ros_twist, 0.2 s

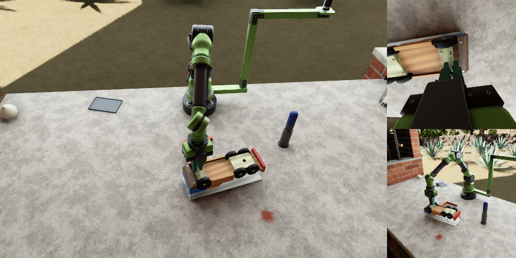R 457 -52 873, 0 0 -100, 27 -96 0, 11. Camera 1060 -115 1685, -70 6 -71, 7 100 1

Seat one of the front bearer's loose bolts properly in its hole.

twist: {linear: {x: 0.000, y: 0.000, z: -0.013}, angular: {x: 0.00, y: 0.00, z: 0.00}}
gripper: {position: 0.011}
